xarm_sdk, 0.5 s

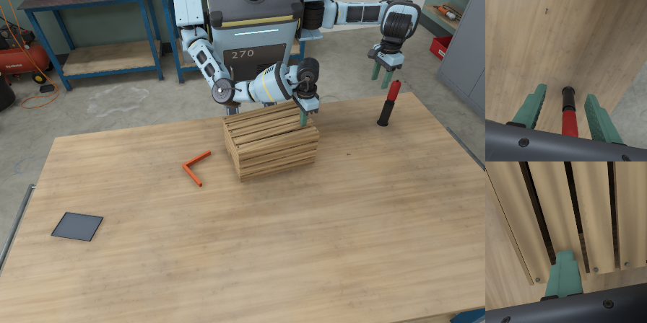R 462 118 174, 1 1 -100, -98 -17 -1, 0. L 395 419 267, 0 0 -100, -99 -16 0, 52. Base. Camera 1331 -203 931, -68 7 -73, 15 99 -4
right.set_servo_cartesian([461.7, 118.1, 174.2, -179.3, 0.6, -80.0])
right.set_gripper_position(0)
left.set_servo_cartesian([395.5, 419.1, 267.1, -179.8, 0.0, -80.8])
left.set_gripper_position(402)
base.move(0.0, 0.0, 0.0)

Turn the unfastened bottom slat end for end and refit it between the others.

right.set_servo_cartesian([462.3, 113.2, 152.2, -180.4, -0.1, -80.6])
left.set_servo_cartesian([398.8, 419.7, 265.5, -180.0, -0.1, -80.8])
base.move(0.1, 0.0, 0.0)
